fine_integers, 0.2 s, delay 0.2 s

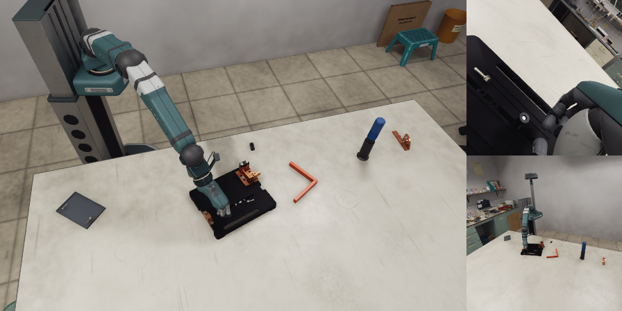R 562 -578 35, 5 1 -100, 60 -80 2, 7, tips 18 31 106, 18 63 108, 6 44 74. Base. Camera 606 -1180 1047, 0 65 -76, 100 1 0
56246,-57760,3490,29739,9823,761,668,1802,3136,10587,1805,6253,10807,603,4355,7421,0,0,0

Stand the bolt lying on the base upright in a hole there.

55730,-58159,4830,29778,9765,748,672,1809,3039,10607,1800,6222,10802,580,4390,7385,-3,0,0
